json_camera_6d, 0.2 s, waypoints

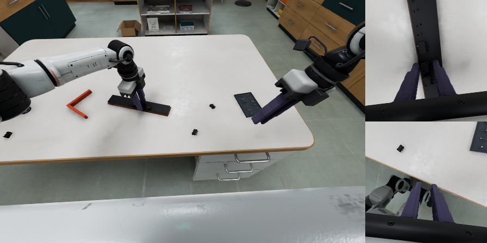R 247 -7 440, -33 54 77, 92 0 39, 22. L -195 -79 658, 1 55 84, 24 -81 53, 31. Base. Camera 529, 0 -56 -83
{"right": {"position": [0.247, -0.007, 0.440], "rotation": [-0.208, -0.841, 0.499, 0.921, 0.003, 0.390], "gripper": 0.022}, "left": {"position": [-0.195, -0.079, 0.658], "rotation": [-0.971, -0.198, 0.135, 0.240, -0.815, 0.528], "gripper": 0.031}, "base": [0.000, 0.000, 0.000]}

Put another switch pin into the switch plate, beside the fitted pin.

{"right": {"position": [0.247, -0.007, 0.441], "rotation": [-0.210, -0.839, 0.501, 0.920, 0.004, 0.392], "gripper": 0.022}, "left": {"position": [-0.195, -0.087, 0.646], "rotation": [-0.971, -0.197, 0.138, 0.240, -0.814, 0.529], "gripper": 0.036}, "base": [0.000, 0.000, 0.000]}
